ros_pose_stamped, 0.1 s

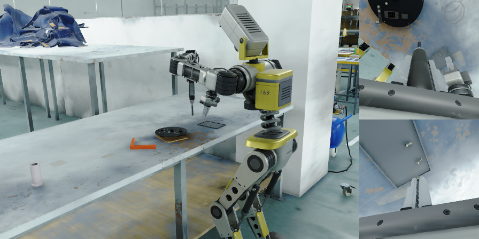R 496 -225 54, 24 22 -95, 18 95 27, 2. L 467 -75 231, -1 -1 -100, 53 -85 1, 30. Base. Camera -794 1528 649, 62 -73 -27, -77 -64 -3
right_pose: {position: {x: 0.4957, y: -0.2254, z: 0.0541}, orientation: {x: 0.107, y: 0.981, z: 0.124, w: 0.108}}
right_gripper: {position: 0.0019}
left_pose: {position: {x: 0.4671, y: -0.0745, z: 0.2308}, orientation: {x: 0.961, y: 0.278, z: -0.005, w: 0.006}}
left_gripper: {position: 0.0303}
base: {forward: 0.0000, left: 0.0000, turn_left: 0.000}

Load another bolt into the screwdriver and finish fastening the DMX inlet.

right_pose: {position: {x: 0.4894, y: -0.2036, z: 0.0653}, orientation: {x: 0.244, y: 0.943, z: 0.218, w: 0.054}}
right_gripper: {position: 0.0000}
left_pose: {position: {x: 0.4669, y: -0.0746, z: 0.2317}, orientation: {x: 0.961, y: 0.278, z: -0.004, w: 0.006}}
left_gripper: {position: 0.0203}
